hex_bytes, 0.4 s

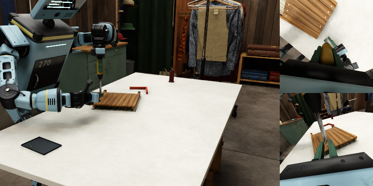R -220 453 1468, 41 15 90, 91 0 -42, 15. L -215 310 1477, -1 100 0, 23 0 -97, 34. Base. Camera 1328, 0 29 96, 100 -2 0

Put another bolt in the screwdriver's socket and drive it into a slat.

800800800800800800DCB7FA8017EC7FC8087FBC6E800800800
